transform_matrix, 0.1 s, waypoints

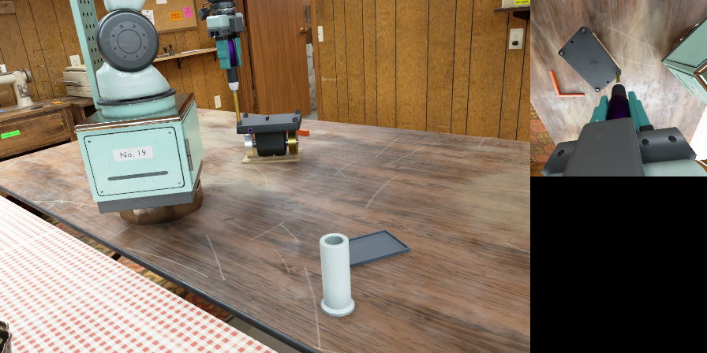R 191 257 285, 0 0 -100, -62 -79 0, 35. Camera 243 -975 408, 0 94 -35, 99 -4 -10
matrix: 0.787 -0.617 0.005 0.191 -0.617 -0.787 -0.002 0.257 0.005 -0.001 -1.000 0.285; gripper: 0.035

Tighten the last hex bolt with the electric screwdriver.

matrix: 0.787 -0.617 -0.006 0.191 -0.617 -0.787 0.008 0.257 -0.010 -0.003 -1.000 0.284; gripper: 0.000
